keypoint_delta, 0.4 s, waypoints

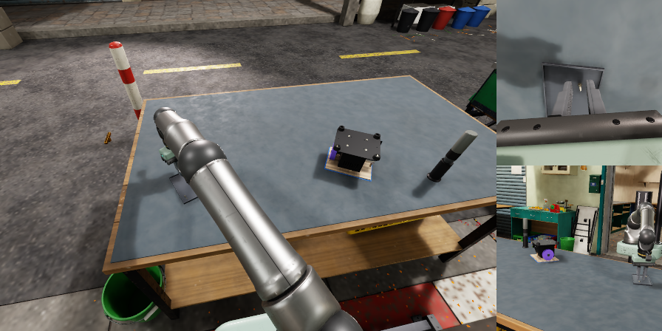R -250 661 621, 8 99 -9, 71 1 71, 20. Base. Camera 694, 0 71 70, 100 0 0

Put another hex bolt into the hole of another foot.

R501510500507501508491501492
